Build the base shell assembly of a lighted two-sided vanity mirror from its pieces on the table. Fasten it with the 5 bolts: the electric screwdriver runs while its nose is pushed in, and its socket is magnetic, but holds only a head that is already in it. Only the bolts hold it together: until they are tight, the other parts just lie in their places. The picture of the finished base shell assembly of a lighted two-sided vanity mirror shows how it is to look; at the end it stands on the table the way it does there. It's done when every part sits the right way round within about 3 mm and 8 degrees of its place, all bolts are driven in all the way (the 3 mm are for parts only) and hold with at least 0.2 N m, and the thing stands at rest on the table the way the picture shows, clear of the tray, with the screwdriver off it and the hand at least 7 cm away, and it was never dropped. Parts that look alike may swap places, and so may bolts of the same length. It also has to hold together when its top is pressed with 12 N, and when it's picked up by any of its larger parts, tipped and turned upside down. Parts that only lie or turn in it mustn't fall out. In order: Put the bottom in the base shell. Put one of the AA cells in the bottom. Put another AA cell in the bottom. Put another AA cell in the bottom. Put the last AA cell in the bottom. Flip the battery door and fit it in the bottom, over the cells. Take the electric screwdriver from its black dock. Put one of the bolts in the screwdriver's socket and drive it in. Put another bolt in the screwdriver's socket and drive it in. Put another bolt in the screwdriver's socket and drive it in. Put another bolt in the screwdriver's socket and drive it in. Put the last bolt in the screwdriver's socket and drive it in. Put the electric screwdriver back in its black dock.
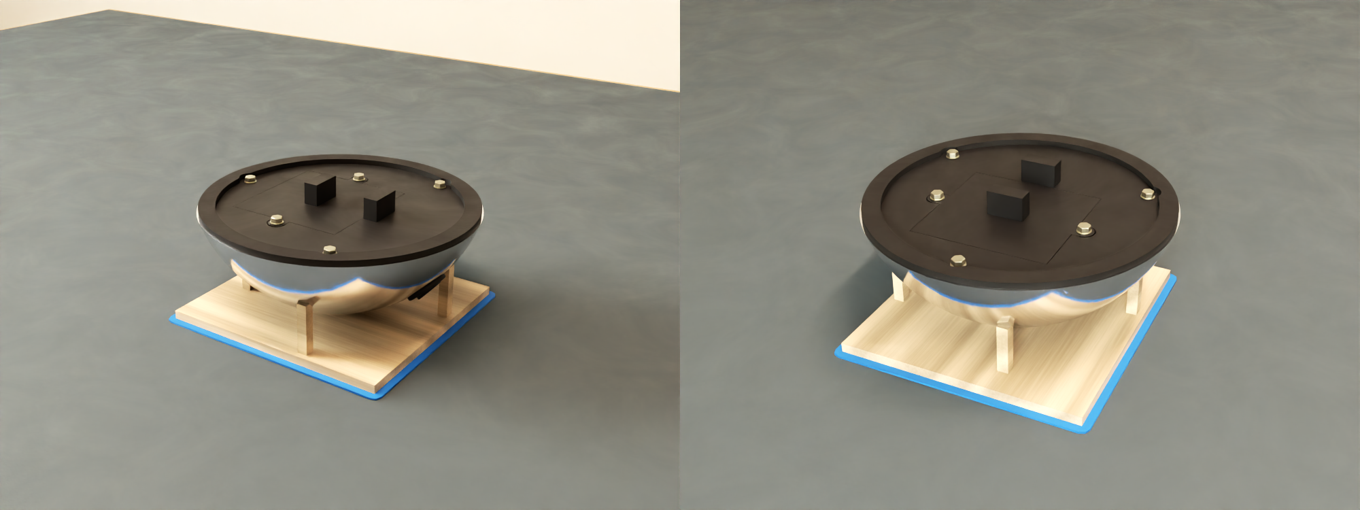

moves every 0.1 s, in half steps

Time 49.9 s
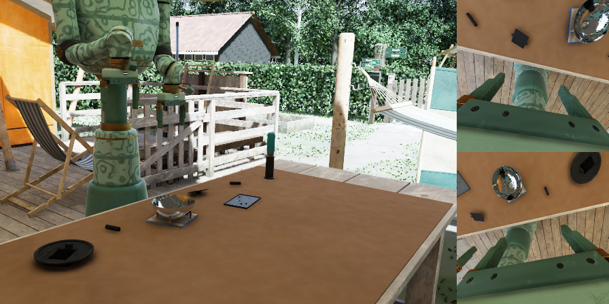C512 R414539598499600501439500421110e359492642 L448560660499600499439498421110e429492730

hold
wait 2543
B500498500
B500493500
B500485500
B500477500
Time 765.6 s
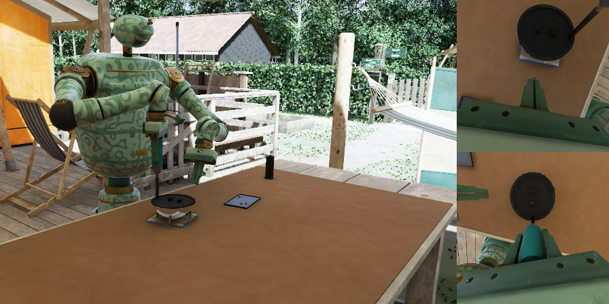C512 R443580600499600501487501401037e380539567 L473606623480588457408499539001e493570718

R500496500
R500486502
R500474502
R502460498505500497500
R505456493513500494500
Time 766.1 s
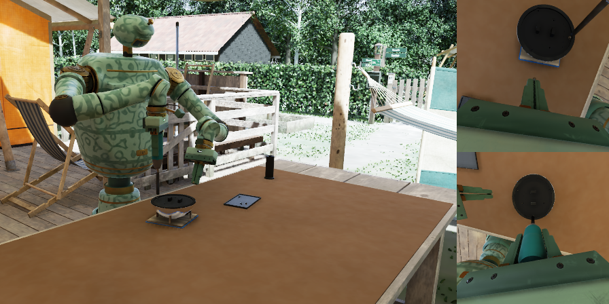C512 R443574599501600503487503401037e380536566 L473606622480588457408499539001e493570718

R514468486524500490500
R522482479535500487500e475532502
R528494476543500483500
R531500473546500479500
R531508475546502479500
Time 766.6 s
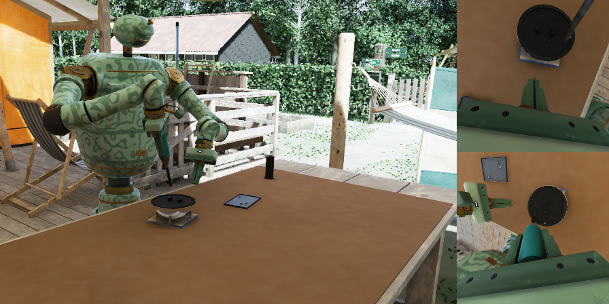C512 R450571594514592537490539408037e375543567 L473606622480588457408499539001e493570718

R532514477548502480500
R534520481548500480500
R535524487548500480500
R532528493542502481500
R529528499535502486500
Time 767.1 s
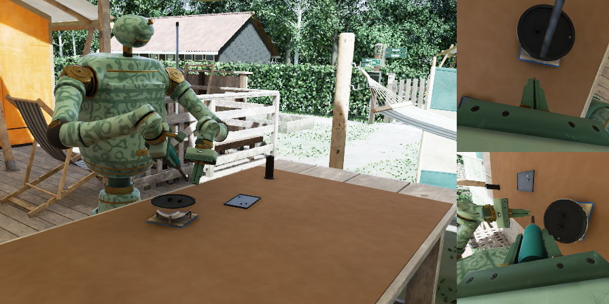C512 R459577590528565570500573432037e375555572 L473606622480588457408499539001e493570718

R521520506522500489500
R515510509511500494500
R505504507504500499500
hold
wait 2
R500496500
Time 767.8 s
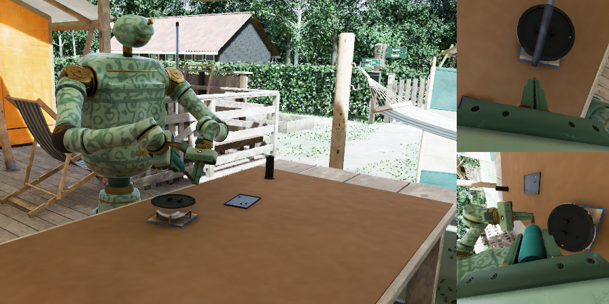C512 R461580591530558575502579438037e378558574 L473606622480588457408499539001e493570718

hold
hold
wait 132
R498498502
R499502506
R498504512
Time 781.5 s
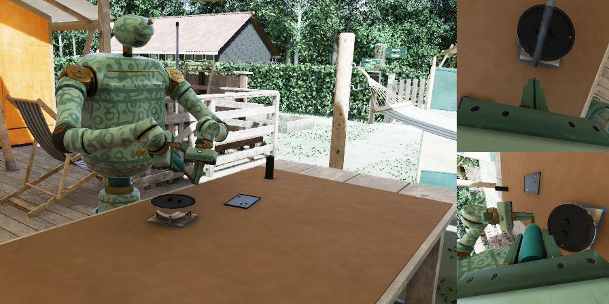C512 R461580591530558575502579438037e378558574 L473606622480588457408499539001e493570718

R499508520e498518512
R500510522
R503510521
R501506516502500498500 L498498502
R502504512
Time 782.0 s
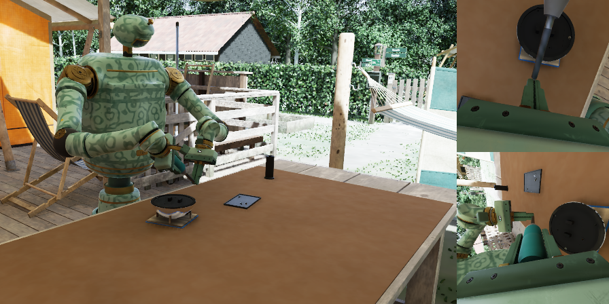C512 R462583596530558576502579439037e378562577 L473606623480588457408499539001e493570718

R502504511
R502504511
R502504511 L498496498
R502504511
R502504511
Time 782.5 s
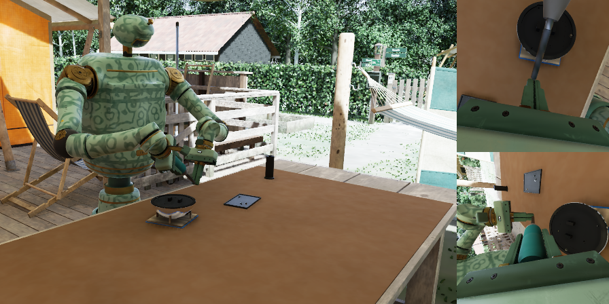C512 R462584597531558575502579438037e378563578 L473607623480589458408498539001e493570719

hold
hold
L497492495
hold
R499498504
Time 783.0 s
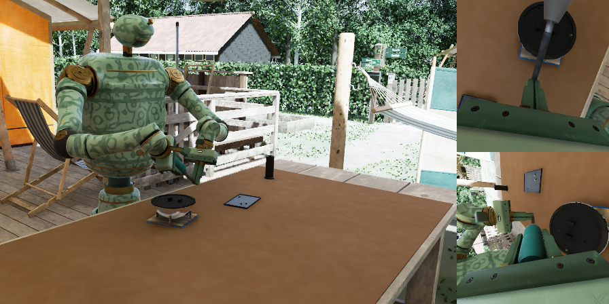C512 R462584597530558576502579439037e378563578 L474606623481589458408498539001e493570719

R498496500500500500500
R498496500
hold
hold
hold
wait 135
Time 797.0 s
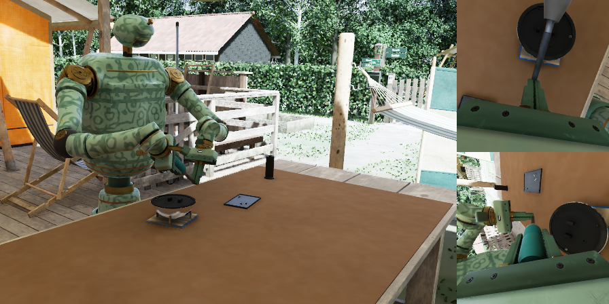C512 R462584597530558576502579438037e378563577 L473606623480588457408499539001e493570719

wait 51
L496498497498500502514
L496498497498500502510
hold
hold
R498494498
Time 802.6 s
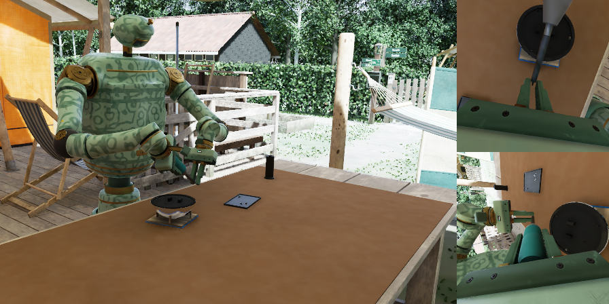C512 R462584597530558576502579439037e378563578 L473606622480588456408498539011e493571718

R497490493
R492484485498500500500 L500498502
R490478474493500503500 L500496502
R491470470483500507500 L501490504500502498500
R493464466470500511500 L505482509
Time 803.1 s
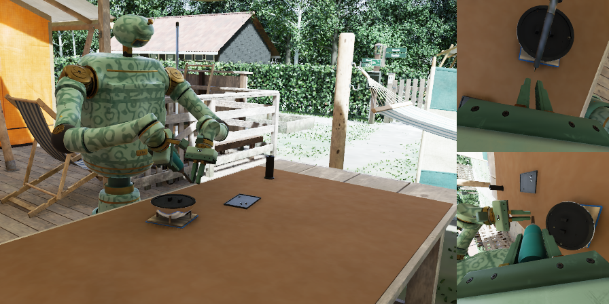C512 R460579591528566570499573432037e377558575 L473605623480588457408499540011e493570719

R495464467461500516500 L510478514501508496500
R497462467454500519500 L518478515500518490500
R497466471452500520500 L526484514501532482500
R498470475450500518500 L535494512502546476500
R499478480450500518500 L537502508503554472500
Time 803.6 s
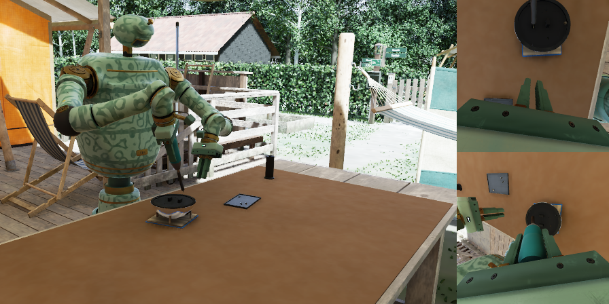C512 R460572583514592535490537408037e382544569 L480602626482591462423510563011e498565719

R501484480450500520500 L541506507503558470500
R501492482454500519500 L541508507503560472500
R500500486463500516500e530478505 L544506505503562472500
R499506492474500510500 L542508505504562474500
R501508496485498506500 L542510505504562474500
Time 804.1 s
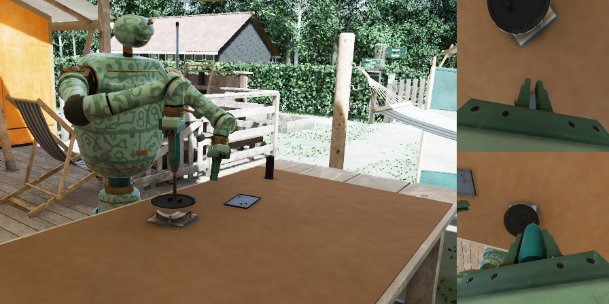C512 R460573579501600502486502401037e390536569 L491604628487596474471522593011e500561716

R500504500493498503500 L541512507506562477506
R500500502498500502500 L541512509506564477500
L539512509506564479506
L539512507507564481500
L539514507509564483500
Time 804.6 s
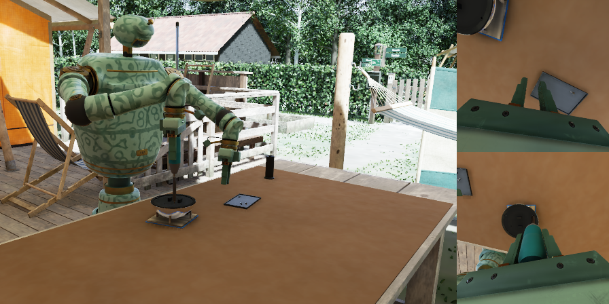C512 R460574579499600501487500401037e391535569 L502608630494599485531516594024e501557711

L541516507509564485500
L543518507509566485500
L543518507508566487500
L539520507510564489500
L537522506510560489500
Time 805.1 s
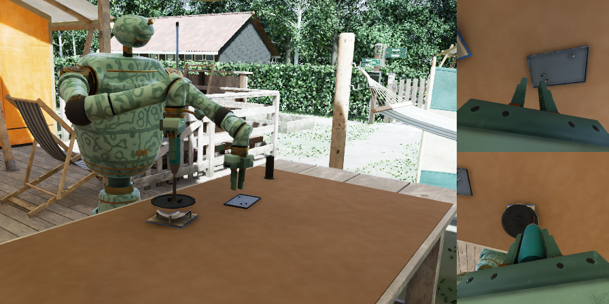C512 R460574579499600501487501401037e391535569 L513613632499600496579503562024e499555705

L532526505508550491500
L525530506505538495500
L515528505505522497500
L506524503502510498500
L500514500
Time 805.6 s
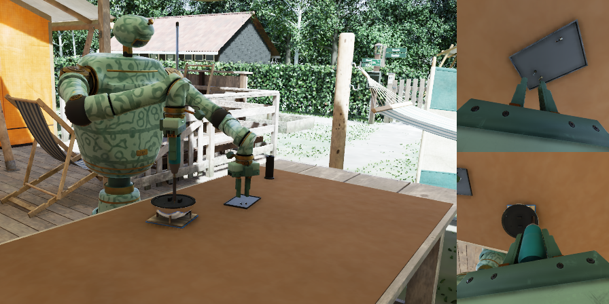C512 R460574579499600501487501401037e391535569 L518621633501600501591498540024e496556700

L500506502
hold
hold
hold
hold
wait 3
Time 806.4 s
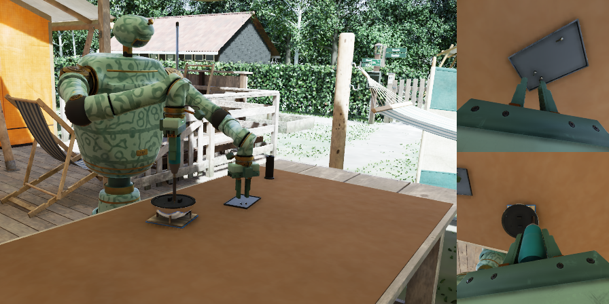C512 R460574579499600501487501401037e391535569 L518621633502600500591498541024e496556700

hold
hold
hold
hold
hold
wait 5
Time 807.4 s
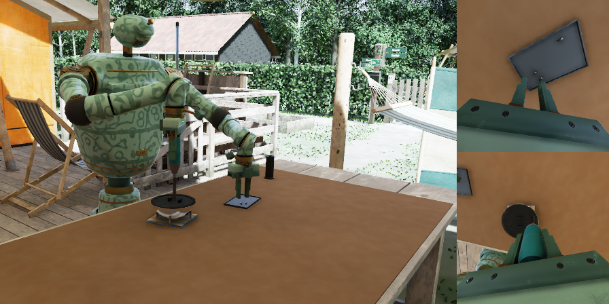C512 R460574579499600501487501401037e391535569 L518621633502600500591498541024e496556700

hold
hold
hold
hold
hold
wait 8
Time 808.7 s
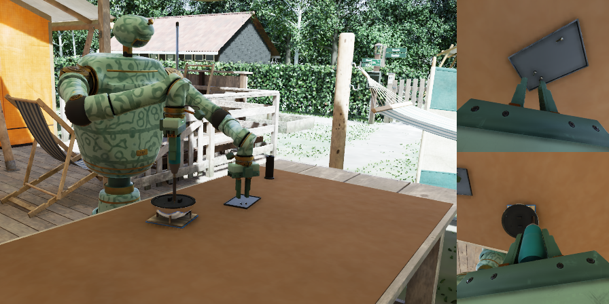C512 R460574579499600501487501401037e391535569 L518621633502600500591498541024e496556700

hold
hold
hold
hold
hold
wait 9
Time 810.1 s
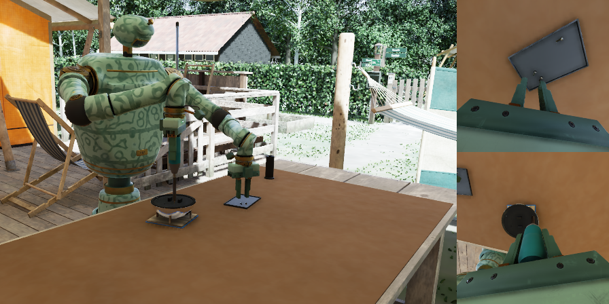C512 R460574579499600501487501401037e391535569 L518621633502600500591498541024e496556700

hold
hold
hold
hold
hold
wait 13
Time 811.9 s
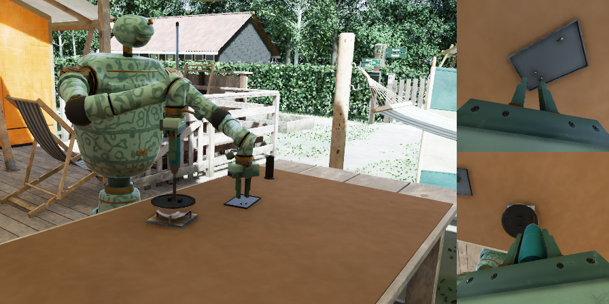C512 R460574579499600501487501401037e391535569 L518621633502600500591498541024e496556700

hold
hold
hold
hold
hold
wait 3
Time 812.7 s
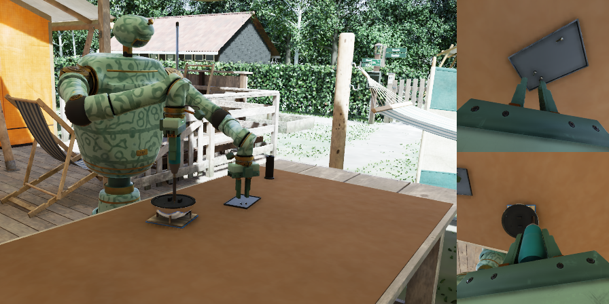C512 R460574579499600501487501401037e391535569 L518621633502600500591498541024e496556700

hold
hold
hold
hold
hold
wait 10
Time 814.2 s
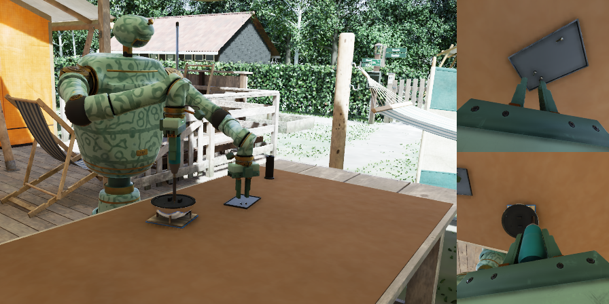C512 R460574579499600501487501401037e391535569 L518621633502600500591498541024e496556700

hold
hold
hold
hold
hold
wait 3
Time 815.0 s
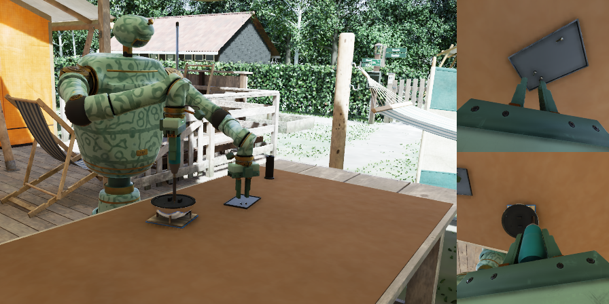C512 R460574579499600501487501401037e391535569 L518621633502600500591498541024e496556700

hold
hold
hold
hold
hold
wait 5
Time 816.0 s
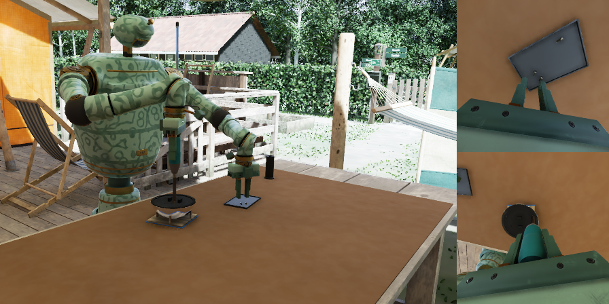C512 R460574579499600501487501401037e391535569 L518621633502600500591498541024e496556700

hold
hold
hold
hold
hold
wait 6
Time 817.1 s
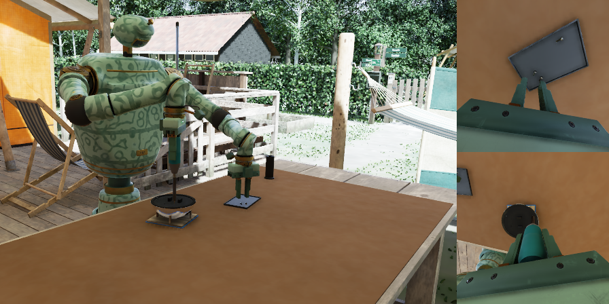C512 R460574579499600501487501401037e391535569 L518621633502600500591498541024e496556700

hold
hold
hold
hold
hold
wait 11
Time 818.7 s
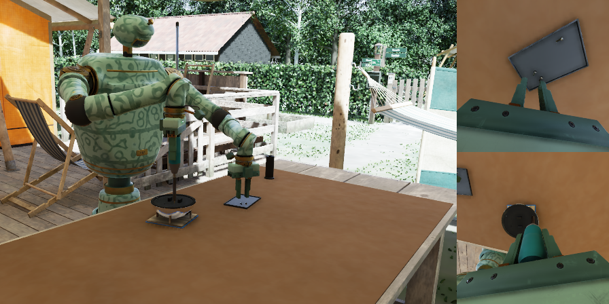C512 R460574579499600501487501401037e391535569 L518621633502600500591498541024e496556700

hold
hold
hold
hold
hold
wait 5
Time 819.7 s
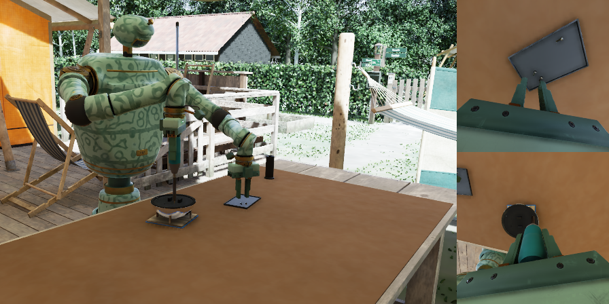C512 R460574579499600501487501401037e391535569 L518621633502600500591498541024e496556700

hold
hold
hold
hold
hold
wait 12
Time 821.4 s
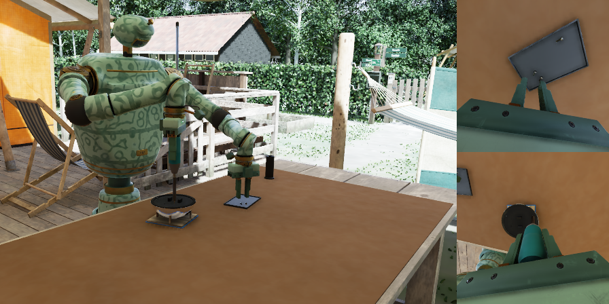C512 R460574579499600501487501401037e391535569 L518621633502600500591498541024e496556700

hold
hold
hold
hold
hold
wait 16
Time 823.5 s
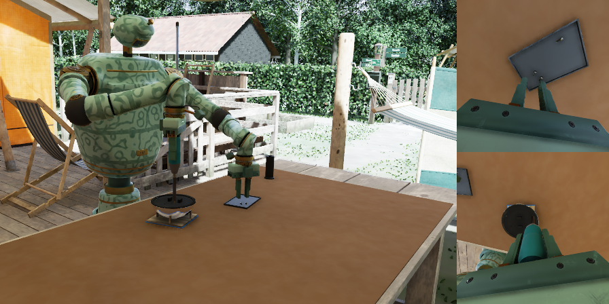C512 R460574579499600501487501401037e391535569 L518621633502600500591498541024e496556700

hold
hold
hold
hold
hold
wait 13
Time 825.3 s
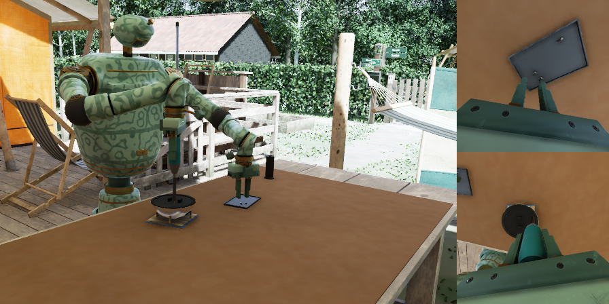C512 R460574579499600501487501401037e391535569 L518621633502600500591498541024e496556700

hold
hold
hold
hold
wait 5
L500498500498500500503
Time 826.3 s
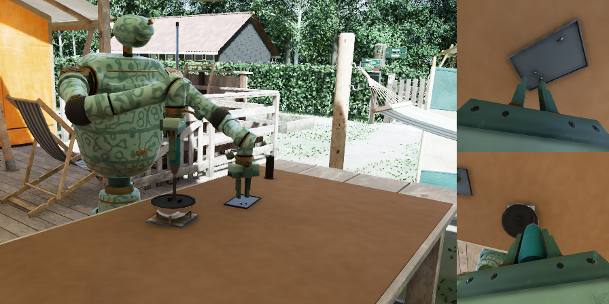C512 R460574579499600501487501401037e391535569 L518621633502600500591498541024e496556700

L497502504
R500498502 L497506508500500500489
R498502500 L494510513
R498504500 L491516517500500500489
R498504502 L490520521
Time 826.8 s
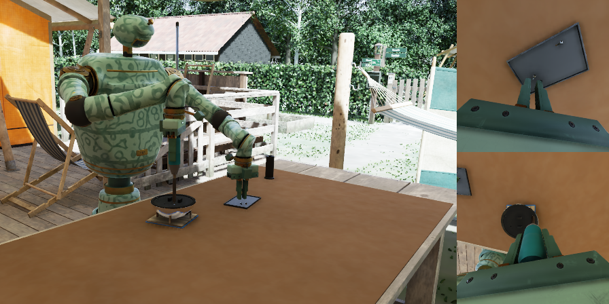C512 R460575579499600501487501401037e391536569 L517623635502600500591499541011e497558703

R500504502 L490520521
R500504502 L493518515
R498504500 L497516508
R498502500 L500510502
R498502500 L500508500
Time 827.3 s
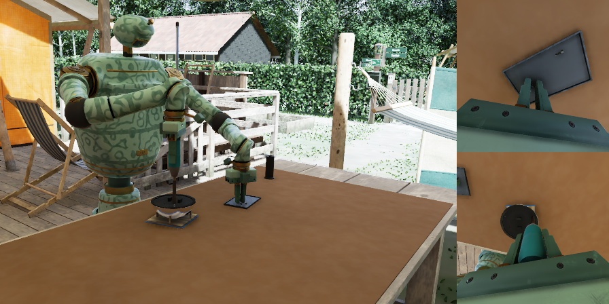C512 R460576579499600501487501401037e390537570 L516628638502600500591499541011e496561706

R500502500
R500502502 L500500502500500500497
R500502502
R498502502
R498502502 L496500501500500500497
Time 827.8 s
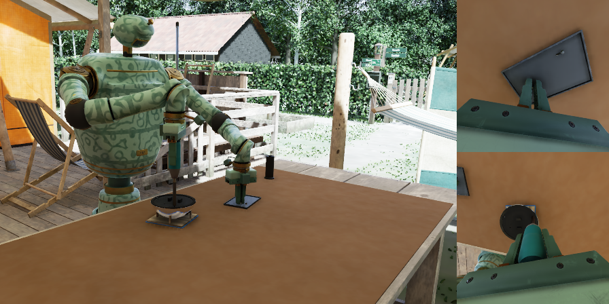C512 R460578579499600501487501401037e390538570 L516628638502600500591499541006e496561706

L491500505
R500500502 L489500506
L490500509500500500508
L493500507
L495500503500500500515
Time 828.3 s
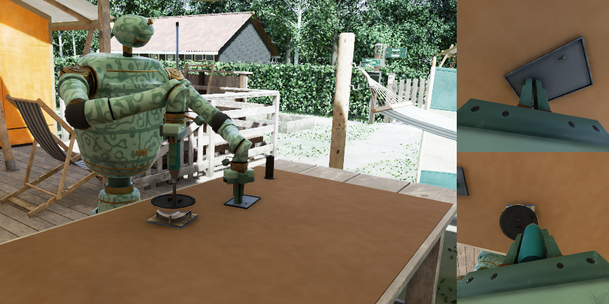C512 R460578579499600500487500401037e390538570 L514629639502600500591499541006e496562708

L498500502500500500505
hold
hold
hold
L501498496
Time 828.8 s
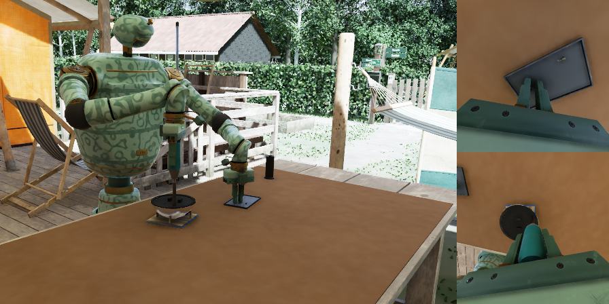C512 R460578579499600500487500401037e390538570 L514629639502600500591499541011e496562708

L504498488
L507498483
L508498479
L505498483
L504498488
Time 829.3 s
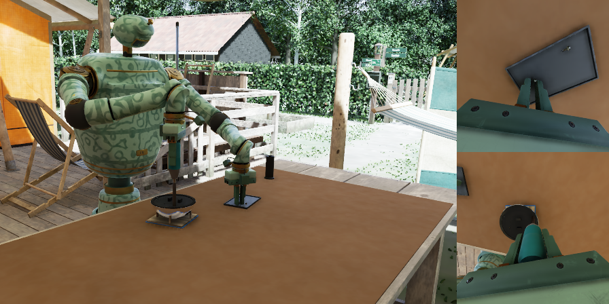C512 R460578579499600500487500401037e390538570 L515628635501600500591499541011e495560703

hold
hold
L500500500500500500489
L500500500
hold
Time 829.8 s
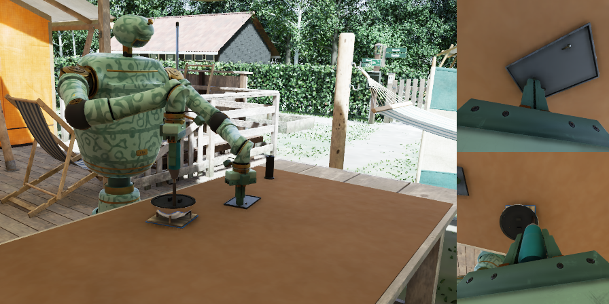C512 R460578579499600500487500401037e390538570 L516629635502600500591499541002e495560702

hold
hold
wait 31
R500502500 L500494500
R500506500 L500486500
R500506502 L498474500500498500500
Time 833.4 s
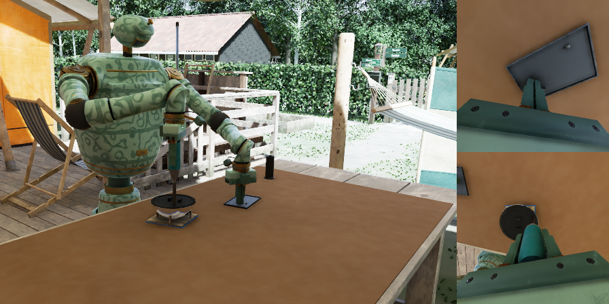C512 R460578579499600501487500401037e390539570 L516627635502600500591499541001e495560702

R500506502 L494464499500492502500
L485458495497480504500
L473458493494464509500
L461462491494450513500
L455466490495440517500
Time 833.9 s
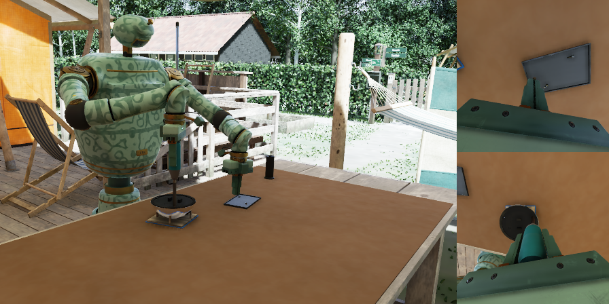C512 R460579579500600500487500401037e390539570 L510617633497600496579505562001e498558706

L451468488497436520500
R500504500 L450470486496434522500
L448472485498434524500
L449474488500434524500
R500504502 L449476488502436525500
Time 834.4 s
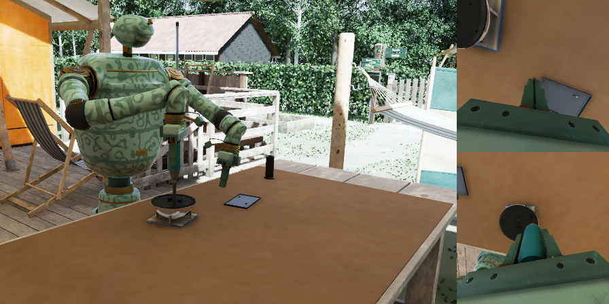C512 R460579579499600500487500401037e391539570 L497610630483598487528517594001e499559709

L449478488504436527500
L449478488505436529500
R500504500 L450480486507438530500
L450482486509440530500
L447486487509440530500
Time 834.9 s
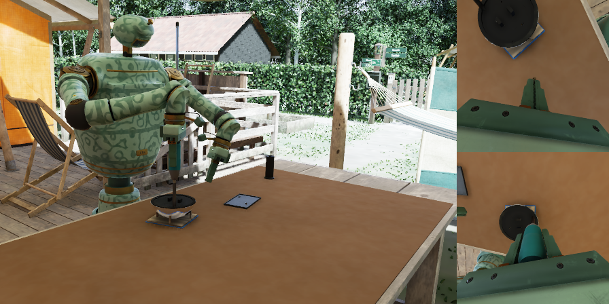C512 R460579579499600500487500401037e391539570 L484604626468592478469512594001e499560711

L453494488510448528500
L460504485509462522500
L470512485506476515500
L482516489
L491512494500496502500
